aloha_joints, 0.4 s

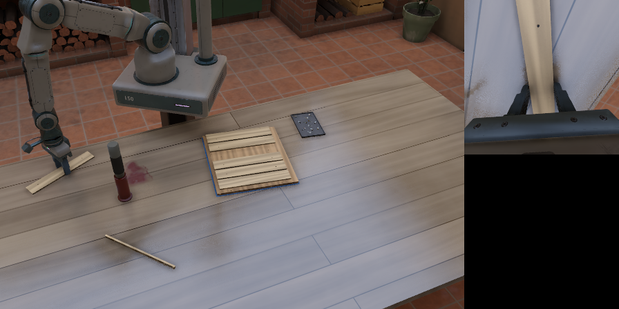R joints 35 55 -2 117 14 8 -21, 396 -251 16, 0 0 -100, -47 -88 0, 42. Torso joints 604. Base. Camera 1377 596 1097, -73 -17 -66, -23 97 0
[0.602, 0.962, -0.043, 2.042, 0.237, 0.142, -0.372, 0.38, 0.604, 0.000, 0.000, 0.000]

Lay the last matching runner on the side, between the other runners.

[0.596, 0.940, -0.047, 2.054, 0.237, 0.152, -0.369, 0.30, 0.604, 0.000, 0.000, 0.000]
